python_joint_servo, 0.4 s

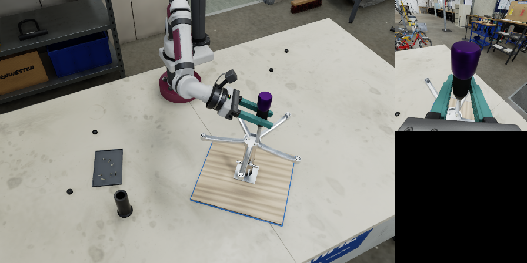R joints 20 29 100 59 77 33, 510 46 289, 52 77 -37, 82 -57 0, 31. Camera 1041 -421 1014, -59 28 -75, 43 90 0
arm.servo_j([0.348, 0.514, 1.753, 1.035, 1.351, 0.581])
arm.gripper.move(0.031)

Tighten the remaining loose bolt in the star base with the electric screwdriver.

arm.servo_j([0.362, 0.519, 1.772, 1.033, 1.360, 0.550])
arm.gripper.move(0.000)
